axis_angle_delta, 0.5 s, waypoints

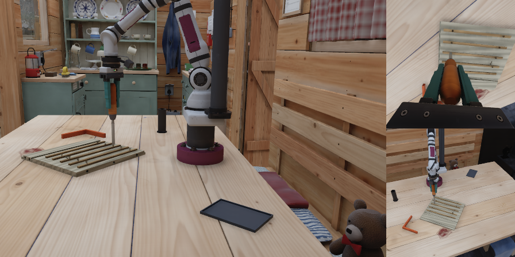R 317 -94 942, 0 0 -100, 66 75 0, 30. Camera 188 1221 1149, -13 -97 -22, -99 12 2

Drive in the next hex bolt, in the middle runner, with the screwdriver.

position: 0.0 0.0 -0.4; rotation: -1.00 -0.07 0.05 0.5; gripper: 0.0
